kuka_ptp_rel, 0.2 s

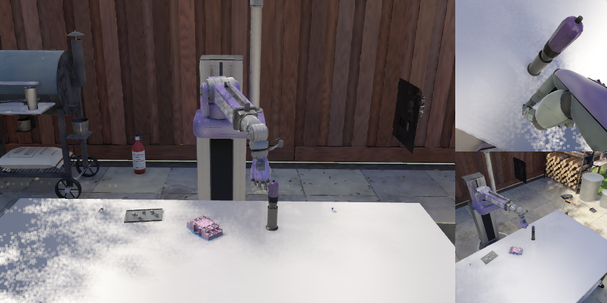R joints -20 83 21 1 -68 26, 543 210 107, -39 16 -90, 91 -4 -41, 0, tips 16 45 121, 17 56 121, 7 33 73, -8 30 65, -16 31 59. Torso joints 655. Base. Camera 2195 93 877, -94 -2 -35, -3 100 0

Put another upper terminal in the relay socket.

PTP_REL {A1 4.56, A2 0.39, A3 2.5, A4 1.60, A5 -3.47, A6 8.31}
